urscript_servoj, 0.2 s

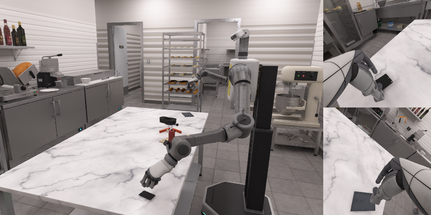R joints -10 65 17 123 61 -73 17, 485 -544 1028, 0 0 -100, 100 6 0, 3, tips 17 37 122, 19 65 123, 7 47 80, -11 43 72. L joints -8 55 12 72 50 -40 44, 452 812 824, 32 -21 -92, -53 -85 1, 17, tips 16 -28 123, 18 -74 124, 7 -47 80, -11 -43 71. Torso joints 793. Base. Camera 142 1682 1424, 27 -93 -24, -96 -28 0
servoj([-0.1768, 1.1329, 0.3039, 2.1506, 1.0688, -1.2755, 0.3049]) # right
rq_move(248) # right
set_thumb([0.017, 0.037, 0.122]) # right
set_index([0.019, 0.065, 0.123]) # right
set_middle([0.007, 0.047, 0.080]) # right
set_ring([-0.011, 0.043, 0.072]) # right
servoj([-0.1375, 0.9560, 0.2087, 1.2491, 0.8697, -0.7031, 0.7738]) # left
rq_move(214) # left
set_thumb([0.016, -0.028, 0.123]) # left
set_index([0.018, -0.074, 0.124]) # left
set_middle([0.007, -0.047, 0.080]) # left
set_ring([-0.011, -0.043, 0.071]) # left
set_torso([0.793])
set_base([0.000, 0.000, 0.0000])

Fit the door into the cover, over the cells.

servoj([-0.1776, 1.1336, 0.3064, 2.1506, 1.0710, -1.2758, 0.3040]) # right
rq_move(247) # right
set_thumb([0.017, 0.036, 0.122]) # right
set_middle([0.007, 0.047, 0.081]) # right
servoj([-0.1384, 0.9551, 0.2144, 1.2437, 0.8903, -0.6873, 0.7540]) # left
rq_move(213) # left
set_thumb([0.016, -0.027, 0.123]) # left
set_index([0.018, -0.075, 0.124]) # left
set_middle([0.007, -0.047, 0.081]) # left
set_base([0.000, 0.000, -0.0005])
